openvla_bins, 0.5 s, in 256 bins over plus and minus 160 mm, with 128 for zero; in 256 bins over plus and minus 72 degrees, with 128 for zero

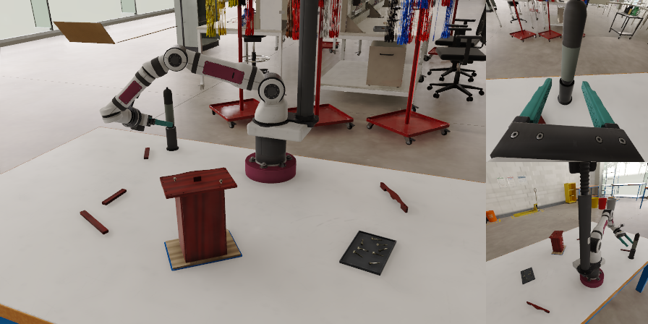R -295 -143 1628, 51 5 86, 83 21 -51, 60. Camera 649, -2 -91 -41

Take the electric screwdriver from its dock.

150 115 157 128 127 128 191
